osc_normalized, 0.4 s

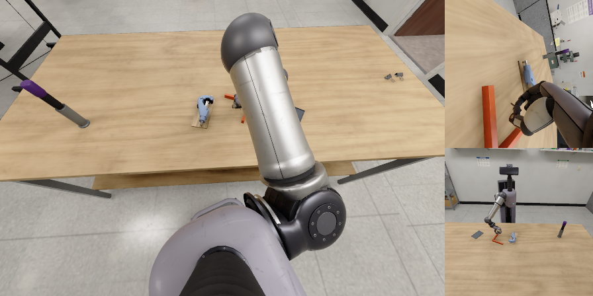R 488 -281 45, 33 -9 -94, 23 97 -1, 0, tips 15 34 90, 16 45 91, 5 37 58, -8 34 52. Base. Head -24 64. Camera 108 -27 558, 40 -18 -90, -41 -91 0

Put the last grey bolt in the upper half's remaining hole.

[0.102, 0.248, 0.031, 0.002, -0.090, 0.318, 1.00, 0.000, 0.000, 0.000, 0.000, 0.000, 0.000, 0.000, 0.000, 0.000, 0.000, 0.000, 0.000, 0.000, 0.000, 0.000, 0.000, 0.000]
